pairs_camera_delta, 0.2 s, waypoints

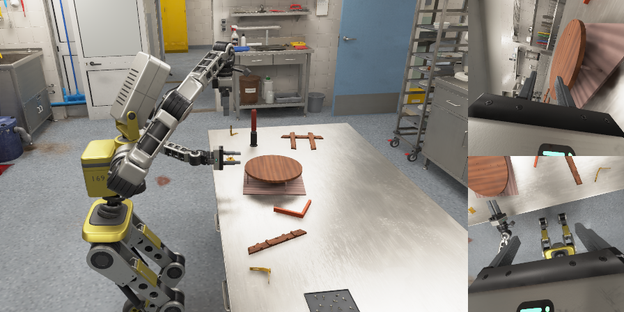R -34 -182 1432, 1 91 42, 11 42 -90, 110. L 21 10 1857, 100 -1 6, -2 91 41, 37. Base. Camera 926, -1 -91 -42

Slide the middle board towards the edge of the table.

R: position x=+0 y=+6 z=+3 rotation rx=+0.1 ry=+0.0 rz=+0.0 | L: position x=+0 y=+0 z=+0 rotation rx=+0.1 ry=+0.0 rz=+0.0
